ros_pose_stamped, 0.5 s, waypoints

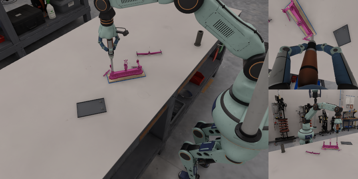R 605 181 227, 3 -1 -100, 17 99 0, 22, tips 0 -25 145, 15 7 144, -14 6 144. Base. Camera -13 787 836, 42 -55 -73, -80 -60 -1
pose: {position: {x: 0.6049, y: 0.1808, z: 0.2273}, orientation: {x: 0.084, y: 0.996, z: -0.003, w: 0.014}}
gripper: {position: 0.0220}
thumb: {thumb_x: 0.0000, thumb_y: -0.0251, thumb_z: 0.1450}
index: {index_x: 0.0147, index_y: 0.0069, index_z: 0.1436}
middle: {middle_x: -0.0144, middle_y: 0.0065, middle_z: 0.1436}
base: {forward: 0.0000, left: 0.0000, turn_left: 0.000}

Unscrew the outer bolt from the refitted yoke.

pose: {position: {x: 0.6016, y: 0.1804, z: 0.2274}, orientation: {x: -0.351, y: 0.936, z: 0.001, w: 0.014}}
gripper: {position: 0.0073}
thumb: {thumb_x: -0.0010, thumb_y: 0.0049, thumb_z: 0.1280}
index: {index_x: -0.0042, index_y: -0.0090, index_z: 0.1288}
middle: {middle_x: 0.0087, middle_y: -0.0174, middle_z: 0.1216}
